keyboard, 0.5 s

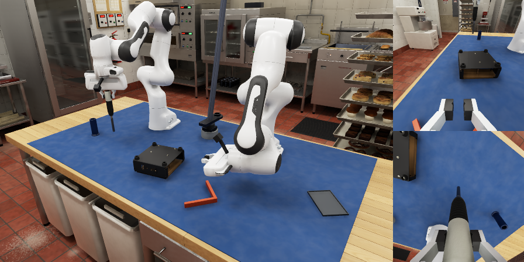R -448 395 1351, 0 100 1, -99 0 14, 30. L 24 554 977, -88 17 45, 46 0 89, 13. Camera 717, -1 40 91, 100 3 0

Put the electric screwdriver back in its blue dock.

R> a65 r3 w84 e21 x30
